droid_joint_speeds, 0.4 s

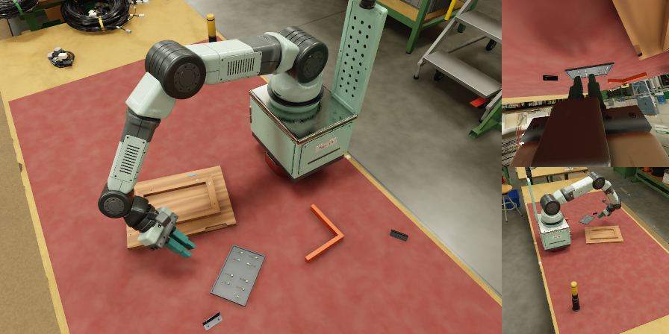R joints -5 68 6 77 33 65 35, 462 169 834, -45 51 -73, -75 -66 0, 14. Camera 552 655 1690, -33 -57 -76, -86 51 -1

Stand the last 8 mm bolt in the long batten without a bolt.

[0.09, 0.48, 0.41, -0.22, 0.44, 0.17, -0.01, 0.85]
